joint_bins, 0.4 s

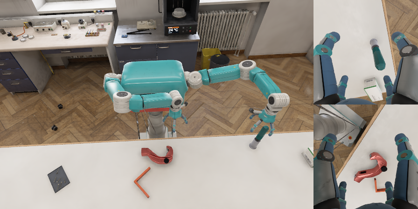R joints 116 7 -79 93 -73 77 -63, 267 130 986, 1 3 -100, 99 -17 1, 126, tips 0 -72 123, 73 0 123, 0 73 123, -73 0 123. L joints 66 107 -60 85 -72 95 -155, 368 610 1049, 1 -3 -100, -89 -45 1, 120, tips 0 67 123, 67 0 123, 0 -66 123, -67 0 123. Torso joints 408. Base. Camera 961 31 1930, -67 -1 -74, 2 100 -4

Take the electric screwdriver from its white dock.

128 128 128 128 128 128 128 255 128 128 128 128 128 128 128 128 128 128 128 128 118 133 123 99 128 124 183 243 128 128 128 128 128 128 128 128 128 128 128 128 128 128 128 128
